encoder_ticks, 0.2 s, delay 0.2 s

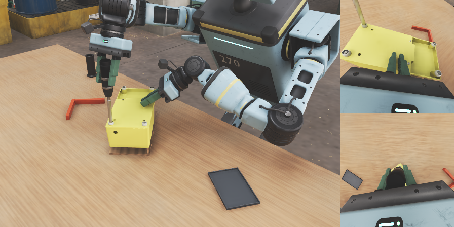R joints 136 12 -80 60 -96 90 -149, 686 -70 262, 34 10 -93, 28 -96 1, 32. L joints 98 18 -71 114 -147 68 45, 530 -88 126, 58 -58 -57, -71 -71 0, 8. Torso joints 310. Base. Camera 1160 668 656, -61 -61 -51, -71 70 0
3597,2187,1138,2727,952,3068,353,32,3162,2250,1245,3349,379,2826,2560,8,310,0,0,2048

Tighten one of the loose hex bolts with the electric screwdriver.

3589,2192,1135,2739,950,3063,360,0,3161,2248,1241,3341,386,2830,2558,9,310,0,0,2048
